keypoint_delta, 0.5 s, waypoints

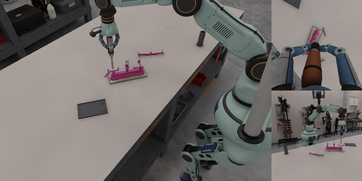R -134 610 884, -2 100 3, -19 -3 98, 22, tips 0 -25 144, 14 7 142, -14 7 142. Base. Camera 836, 0 73 69, 100 1 0

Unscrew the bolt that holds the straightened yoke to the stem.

R504502502478498516519500482t500529484i480483483m519483484 B500500500
